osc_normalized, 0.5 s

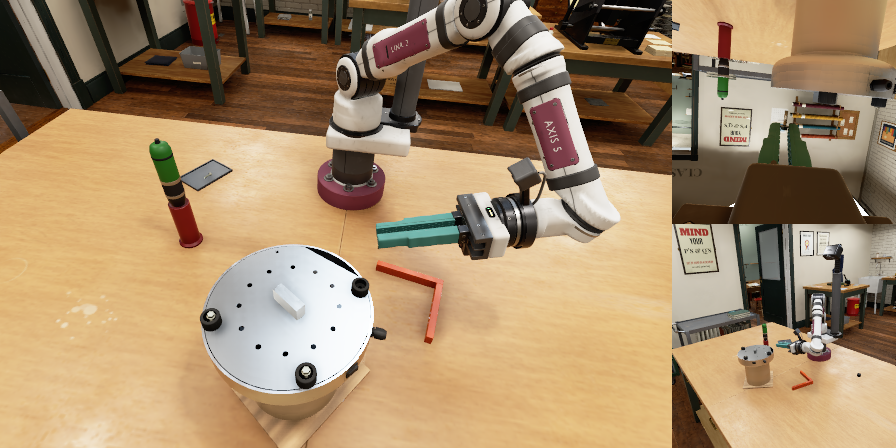R 393 70 236, 15 -97 -18, 99 16 -1, 8. Camera 715 33 552, -72 -6 -69, -13 99 5

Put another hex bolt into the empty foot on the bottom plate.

[0.014, 0.017, 0.006, -0.009, 0.007, 0.021, 1.00]
